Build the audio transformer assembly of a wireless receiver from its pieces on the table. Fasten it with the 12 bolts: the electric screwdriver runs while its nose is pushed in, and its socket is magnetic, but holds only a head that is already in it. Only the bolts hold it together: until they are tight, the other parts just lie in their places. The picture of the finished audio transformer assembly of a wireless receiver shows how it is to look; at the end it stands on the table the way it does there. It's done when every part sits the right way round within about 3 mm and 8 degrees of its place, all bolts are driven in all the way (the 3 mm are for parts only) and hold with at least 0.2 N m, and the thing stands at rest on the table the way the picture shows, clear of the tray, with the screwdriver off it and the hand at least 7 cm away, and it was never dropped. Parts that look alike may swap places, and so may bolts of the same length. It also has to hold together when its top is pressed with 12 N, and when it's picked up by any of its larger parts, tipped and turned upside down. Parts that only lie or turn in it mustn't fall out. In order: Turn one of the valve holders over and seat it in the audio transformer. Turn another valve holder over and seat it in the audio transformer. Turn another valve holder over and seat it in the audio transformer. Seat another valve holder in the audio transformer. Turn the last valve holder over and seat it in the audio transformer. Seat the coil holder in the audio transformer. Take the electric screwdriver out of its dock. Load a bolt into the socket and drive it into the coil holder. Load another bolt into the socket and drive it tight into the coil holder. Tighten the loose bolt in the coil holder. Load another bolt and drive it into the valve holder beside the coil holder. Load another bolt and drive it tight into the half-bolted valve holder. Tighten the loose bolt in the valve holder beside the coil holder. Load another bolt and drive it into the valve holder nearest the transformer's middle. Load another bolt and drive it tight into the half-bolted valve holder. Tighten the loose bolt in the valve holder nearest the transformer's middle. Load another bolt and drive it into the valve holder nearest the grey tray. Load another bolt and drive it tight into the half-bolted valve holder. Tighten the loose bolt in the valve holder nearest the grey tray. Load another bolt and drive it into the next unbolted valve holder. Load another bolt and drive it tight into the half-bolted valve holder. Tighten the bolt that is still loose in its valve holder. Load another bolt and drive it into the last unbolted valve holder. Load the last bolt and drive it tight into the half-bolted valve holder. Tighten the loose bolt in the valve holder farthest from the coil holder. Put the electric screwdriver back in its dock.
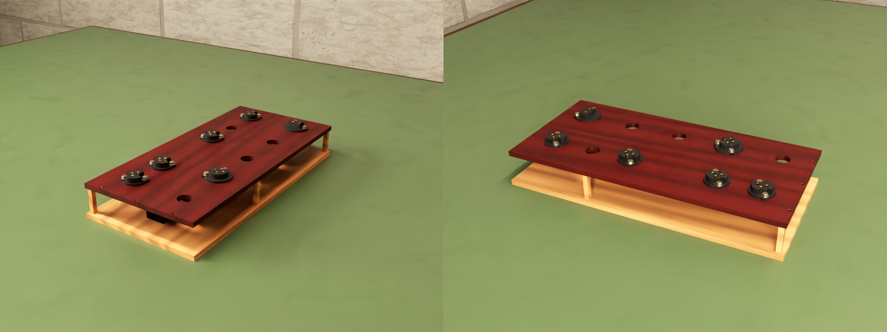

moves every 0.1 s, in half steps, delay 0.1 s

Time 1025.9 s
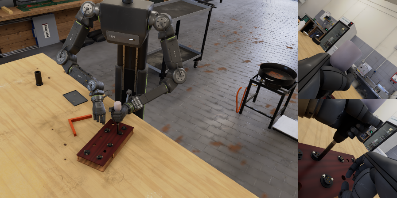C535 R456736527507597475528474407003t514528591i516550592m506537562r492533555l482533550e394690613 L463711518404495471471514595000t530447586i517470558m505471558r492474555l482475553e554695594

Lt499497498
hold
Lt498496498i500491488
L502502504
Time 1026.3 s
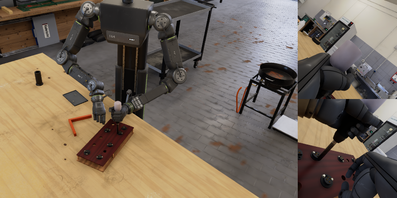C535 R456736527507597475528474407003t514528591i516550592m506537562r492533555l482533550e394690613 L463711518404495472471514595000t530447586i517470558m505471558r492474555l482475553e554695594

L502500504
L504496503
L505494502t499496498
L505494502501496502500
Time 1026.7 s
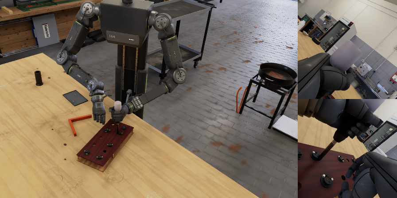C535 R456736527507597475528474407003t514528591i516550592m506537562r492533555l482533550e394690613 L464710518404494472471514595000t529446586i516469558m505471558r492474555l482475553e554695594

L504494500501492502500t499496497
L503494501500490500500
L503494501500492500500
L501492502m499492490r499491488
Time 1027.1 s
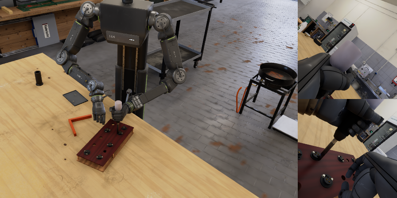C535 R456736527507597475528474407003t514528591i516550592m506537562r492533555l482533550e394690613 L464709517405493469469514594000t529446586i516469558m505471558r492474555l482475553e554696596

L501490502i501491488
hold
Lt498496498
Li502492488
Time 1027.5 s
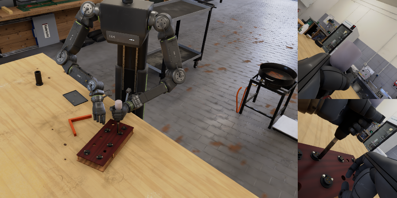C535 R456736527507597475528474407003t514528591i516550592m506537562r492533555l482533550e394690613 L464708517406493467466514593000t529445585i516469559m504471558r492474555l482475553e553697597

Lm500492490
hold
Lt499495497
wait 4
Ll499492485
hold
hold
Lt498495496
hold
Lm500492490
hold
Li501491488
Ll500492484
hold
Lt498495498
hold
hold
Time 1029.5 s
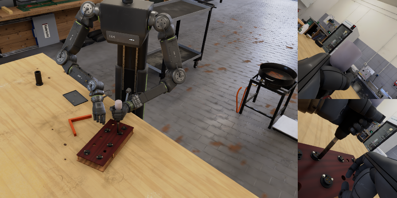C535 R456736527507597475528474407003t514528591i516550592m506537562r492533555l482533550e394690613 L464708517406493467466514593000t529445585i517469558m505471558r492474555l482475553e553697597

Lt498495497
hold
hold
hold
hold
hold
Lt498495496
hold
hold
hold
hold
Li501492487
Ll500491484
hold
hold
hold
hold
hold
hold
Lt499496498
hold
Ll500492485
hold
Lt498496497
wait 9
Lt499496498
hold
hold
hold
hold
hold
hold
Lt499495497
hold
hold
Lm500492491
Ll499492485
hold
Lt499495496
hold
hold
hold
Ll500492485
hold
hold
hold
Lt499496498
hold
hold
hold
Lm499492490
hold
hold
hold
hold
Li502491488m500492490
Lr500490489
hold
hold
hold
Lr499491489
hold
hold
hold
Li501491488r498491489l500491485
Lt498496497
hold
Lm500492490
hold
hold
hold
hold
hold
Lt499496498
hold
Lr499491489
Ll500492485
R498500505500496500500 L499496503
R494500510501492502500 L499492503
R485502519504482503500 L499484503
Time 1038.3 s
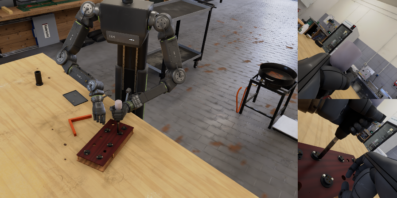C535 R456736527507597475528474408003t514528591i516550592m506537562r492533555l482533550e393690613 L464708517406493467466514593000t530445585i517469559m505471559r492474555l482475553e553697597

R478506527506472504500e450462490 L500478504
R472508533509464504500 L500472504
R468508539509458504500 L502470504500498500500r500491488
R466506542509456504500 L505472506503496505500
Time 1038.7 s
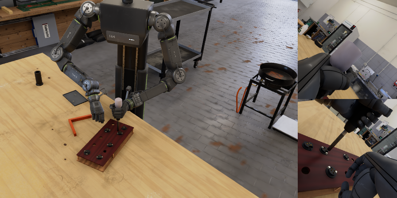C535 R453738532508598480544479413003t514528591i516550592m506537562r492533555l482533550e387685612 L464705517406493466466513593000t530445585i517469559m505471559r492474555l482475553e554697598

R464506543509454504500 L513478511506492508500i501492487
R464506543512454505500 L523484518511490512500
R463508546512454505500 L530488523513486516500
R465508545512454505500 L534490527515486520500
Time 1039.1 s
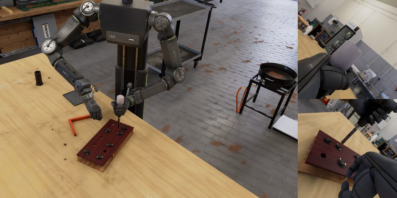C535 R447739539509599488566485427003t514528591i516550592m506537562r492533555l482533550e377674609 L467701519408490462461507592000t530445585i517469558m505471558r493474555l482475553e554698602

R465508545512456505500 L534492527515484521500t499496497r499491489
R464506543512456505500 L535494529518484522500l499492486
R463508542510458506500 L535494529518482522500
R465506541510456506500 L535494529517484520500r498491488
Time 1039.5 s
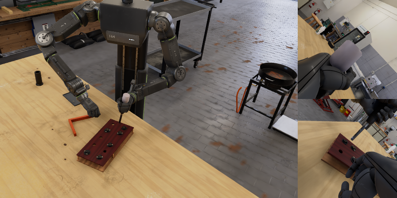C535 R441741547509600496584491446003t514528591i516550592m506537562r492533555l482533550e372659601 L473700523414483453453493588000t530445585i517469558m505471559r493474555l482475553e555700610

R470506542510456506500 L535494529517484520500
R472506546512454505500 L533494530517484520500
R473508548512454505500 L533492530517482520500
R472506546509454504500e497508508 L535492529515482521500
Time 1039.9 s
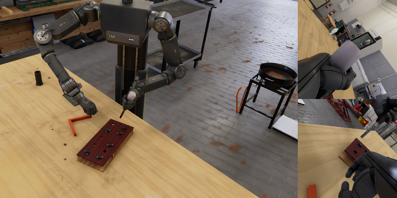C535 R436743554505600504595497469003t514528591i516550592m506537562r492533555l482533550e370657602 L479699528421478443447478582000t530445585i517469558m505471559r493474555l482475553e556700618

R472506546509454504500 L537492528515482521500l500492485
R471504544510454506500 L536494526515484521500
R469506545510454506500 L533496526518484522500
R468508543510454506500 L532504526518484522500
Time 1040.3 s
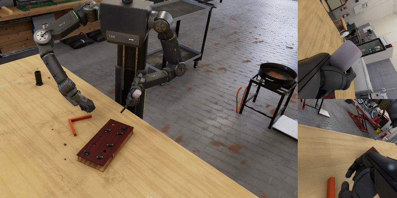C535 R431744561501600509600500492003t514528591i516550592m506537562r492533555l482533550e369658603 L485698531429475434443466575000t530445585i517469558m505471559r492474555l482475553e557700626

R468510543510454506500 L529516526517482520500t499496498
R470510542511454508500 L527530527517482520500
R470510542511456508500 L530540527517482520500
R471510544511456508500e511496486 L533548528518484522500
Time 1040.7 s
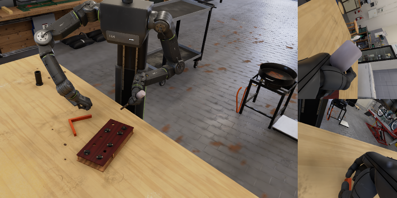C535 R425745569494599514598503522003t514528591i516550592m506537562r492533555l482533550e370658603 L491702536440474424441449563000t530445585i517469558m505471559r492474555l482475553e556699633

R469510545510456506500 L535550529517484520500
R469510545510454506500 L535550529517484520500
R471510544510454506500 L535548529517482520500
R471510544511454508500 L535550529518482522500
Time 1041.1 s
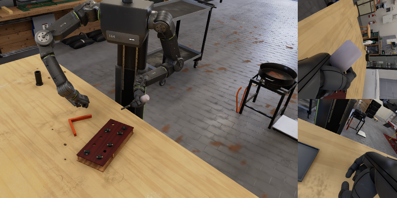C535 R419747576486598517588504546003t514528591i516550592m506537562r492533555l482533550e371658601 L497710540451475416443437552000t530445586i517469558m505471559r492474555l482475553e555698639

R470508542511454508500 L536550531518482522500
R470508542508456507500 L536550531518484522500i500491488
R469508545508456507500e509496486 L533548530517484520500
R470508547510456506500 L533548528519484519500
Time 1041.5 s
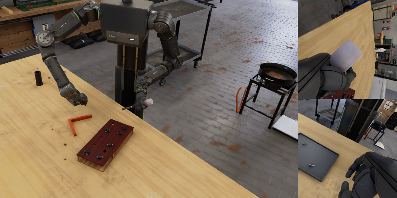C535 R414749583478596518573504568003t514528591i516550592m506537562r492533555l482533550e372659600 L503719545462478410448425540000t530445585i516469559m505471559r492474555l482475553e555697645

R468510548511454508500 L532548526519482519500
R469510545510456506500 L531546525517484520500
R472510541510458506500e511500487 L531546525517484520500i501492488
R475508535507464505500 L529540521515486517500
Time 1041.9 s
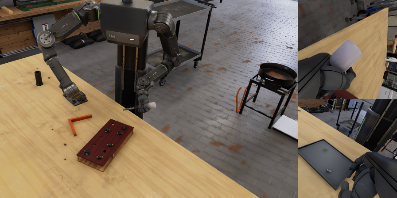C535 R408751591470594516553502585003t514528591i516550592m506537562r492533555l482533550e374658598 L509727549474483405454416528000t530445585i516469559m505471559r492474555l482475553e554695649

R482506527505472504500 L522530516514490513500
R489504519504482503500 L514520511509494509500
L508508507505496504500i502492488
hold
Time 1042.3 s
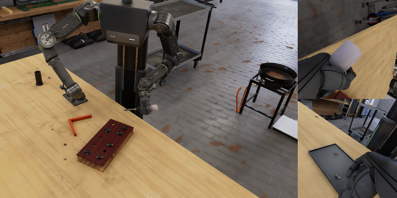C535 R405752595466593514539500592003t514528591i516550592m506537562r492533555l482533550e375658597 L512733551480488403459411519000t530445585i516469559m505471559r492474555l482475553e554695651

hold
Lt498496497
hold
R501498502
L501500502503500501500
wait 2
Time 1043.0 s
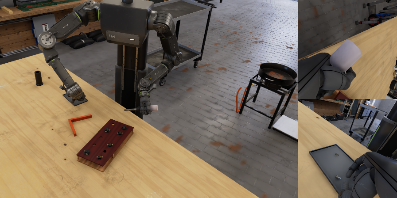C535 R405752595466593514538500592003t514528591i516550592m506537562r492533555l482533550e375658597 L513733551481488403459411519000t530445585i517469559m505471559r492474555l482475553e554695652

Lt499497498
hold
hold
hold
Li501492488
hold
Lt499497499
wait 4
Ll501491485
hold
Lt498496497
Ll500492485
hold
R498502510500502500500
R493508517500504500500 Lt499496498
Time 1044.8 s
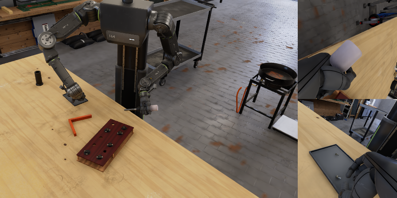C535 R405752595466593514538500592003t514528591i516550592m506537562r492533555l482533550e375658597 L513733551481489403459410518000t530445585i517469559m505471559r492474555l482475553e554695652

R488514524500506500500
R486518525500508500500e492504511 L501498502500500500500
R489520519 Ll499492485
R495520512
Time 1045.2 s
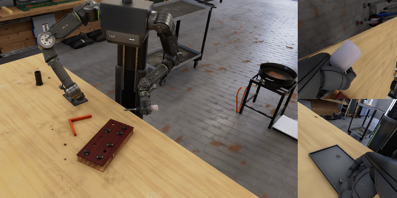C535 R403754599466593516542500591003t514528591i516550592m506537562r492533555l482533550e374659599 L513733551481489403459410518000t530445586i517469559m505471559r492474555l482475553e554695652

R498518505
R500514504
R499508503
Li500492487
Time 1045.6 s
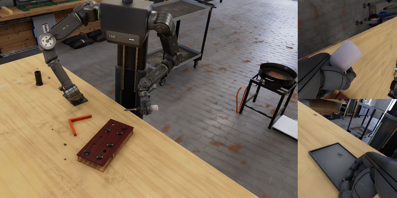C535 R403757600466593516542500591003t515528590i516550592m506537562r492533555l482533550e374661599 L513733551481488403459411519000t530445586i517469559m505471559r492474555l482475553e554695652

R499502503t500501500i500498500 Lm500492489
Rt500504500i500495500
Ri500495500
Rt499504501i500495500 Ll500492485
Rt499503500i500496499 Li501492487
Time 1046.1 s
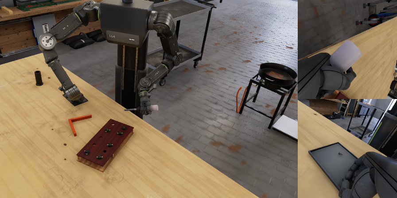C535 R402757600466593516542500591000t515531590i516546592m506537562r492533555l482533550e374661599 L513733551481488403459411519000t530445586i516469558m505471558r492474555l482475553e554695652

Rt499503500
Rt500499500i500499500
Rt500501499i500498499m500500499r500500499l500500499
Rm500500498r500501498
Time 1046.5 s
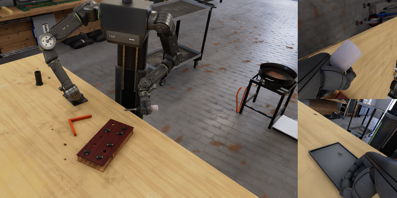C535 R402757600466593516542500591000t515533591i516544592m506537562r492533555l482533550e374661599 L513733551481488403459411519000t530445586i516469558m505471558r492474555l482475553e554695652

R498500501l500500498
Rm500500498r500501498l500501498 Li502492488
hold
hold
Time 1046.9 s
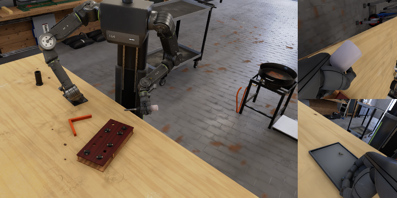C535 R402758600466593516542500591000t515533590i516544592m506537560r492534553l482533548e374661599 L513733551481488403459411519000t530445586i516469558m505471558r492474555l482475553e554695652

hold
hold
R501496502
R500492500m500500499
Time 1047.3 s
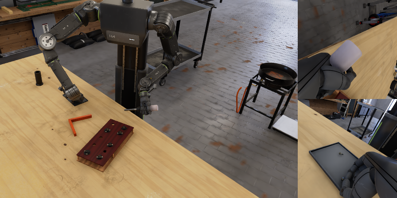C535 R402757600466593516542500591000t515533590i516544592m506537559r492535552l482534547e374661599 L513733551481488403459411519000t530445586i517469558m505471558r492474555l482475553e554695652

R500484500
R498476501 Lm499492490r499491488
R499472503
R501472502
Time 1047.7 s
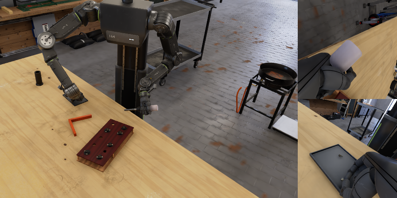C535 R402755600466593516542500591000t515533590i516544592m506537559r492535552l482534547e373659600 L513733551481488403459411519000t530445586i517469559m504471558r493474555l482475553e554695652

R500480500
Li501492487
R501496502
hold
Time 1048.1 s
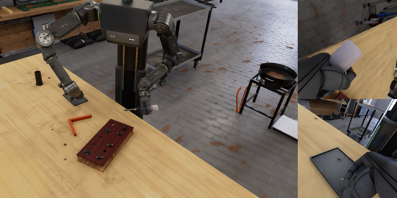C535 R402752600466593516542500591000t515533590i516544592m506537558r492535552l482534547e371657600 L513733551481488403459411519000t530445586i517469558m504471559r493474555l482475553e554695652

Lm500492490
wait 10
Lr499491487
Lm500492490
hold
hold
hold
hold
hold
Rt501502499 Li501491488
hold
hold
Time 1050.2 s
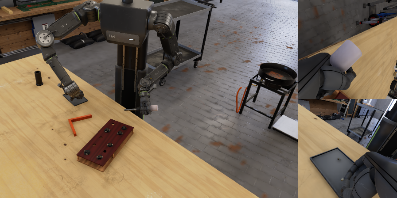C535 R402752600466593516542500591000t515533590i516544592m506537558r492535552l482534547e371657600 L513733551481488403459411519000t530445586i517469558m505471559r493474555l482475553e554695652

hold
Lr498491488
R501498502
R507496501496502502500 L500500500
R517494498493506504500i500498499r500500499 L500502500r499491488
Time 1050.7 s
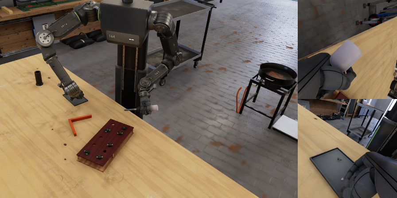C535 R402752600466593516542500591000t515533590i516544592m506537558r492535552l482534547e371657600 L513733551481488403459411519000t530445586i517469559m505471559r492474555l482475553e554695652

R534490496486512507500 L498506501
R553484493478520509500 L499512503
R565482491474526511500e504486487 L497516504l501491485
R571484490471530510500 L496518505
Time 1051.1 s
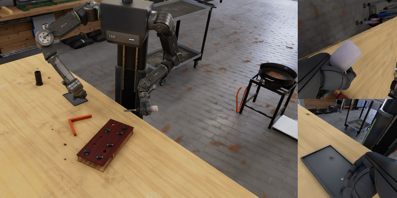C535 R407750599464592511547508588000t515533590i516544592m506537558r492535552l482534547e371656600 L512734551481488403459411519000t530445586i517469559m505471559r492474555l482475553e553695651

R574488491472534507500 L495518503
R573494494473536505500 L494518501503500501500l500492485
R571500493474538502500 L494518501
R568506492475540499500 L491518500
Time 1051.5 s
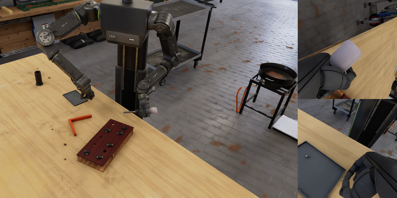C535 R420748596460591503564526573000t515533590i516544592m506537558r492535552l482534547e373655598 L511738551481488403460410519000t530445586i517469559m505471559r492474555l483475553e552696651

R564506489477542498500 L494516501501502502500
R562504489480542497500 L495512503
R556502487481542494500 L497508504l499492485
R555500490485544492500 L497506504
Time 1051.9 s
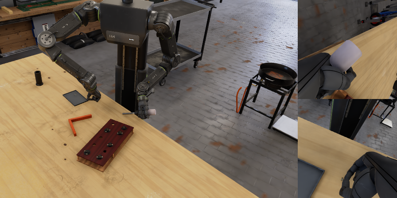C535 R431749594460592501579534551000t515533590i516544592m506537558r492535552l482534547e374658597 L510741551480488403460410519000t530445586i517469559m505471559r492474555l482475553e551697650

R554500490485544492500e502514508 L497504504
R552500491486544491500t500502499 L496502502
R551498490486544491500 L496500502
R548496489488544490500 L496500502
